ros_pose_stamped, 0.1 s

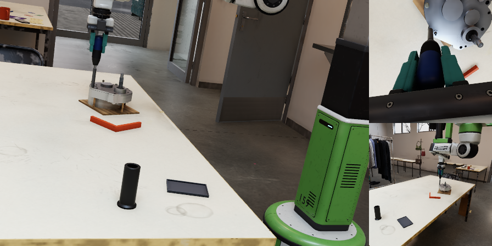R 777 -447 233, 0 1 -100, -100 6 0, 34. Base. Camera 1125 1524 553, -34 -90 -27, -94 31 17
pose: {position: {x: 0.7768, y: -0.4471, z: 0.2331}, orientation: {x: -0.685, y: 0.728, z: 0.003, w: 0.004}}
gripper: {position: 0.0342}
base: {forward: 0.0000, left: 0.0000, turn_left: 0.000}

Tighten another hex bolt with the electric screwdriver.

pose: {position: {x: 0.7756, y: -0.4492, z: 0.2458}, orientation: {x: -0.685, y: 0.728, z: 0.001, w: 0.004}}
gripper: {position: 0.0000}
